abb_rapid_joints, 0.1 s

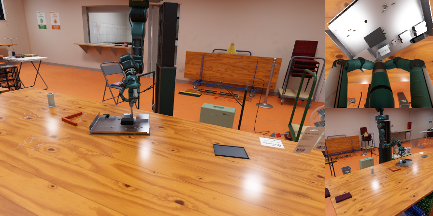R joints -73 3 110 23 -81 145, 148 362 125, 2 0 -100, 36 -93 0, 24, tips 0 -20 136, 19 11 136, -17 10 136. Torso joints 747. Base. Camera 199 1485 494, -19 -92 -34, -98 19 5
MoveAbsJ [-73.1,3.4,110.2,22.9,-80.7,144.8], vmax, fine, tool0;
g_MoveTo 24.0;
Set_thumb [0.0,-20.3,135.6];
Set_index [18.5,10.7,135.9];
Set_middle [-16.7,9.6,135.6];
Set_torso [746.9];
Set_base [0.0,0.0,0.0];

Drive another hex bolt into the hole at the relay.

MoveAbsJ [-73.2,3.4,110.0,22.7,-80.5,144.7], vmax, fine, tool0;
g_MoveTo 9.0;
Set_thumb [0.0,-6.3,126.6];
Set_index [2.5,-6.3,118.9];
Set_middle [-6.7,-6.4,126.6];
Set_base [-0.1,0.0,0.0];
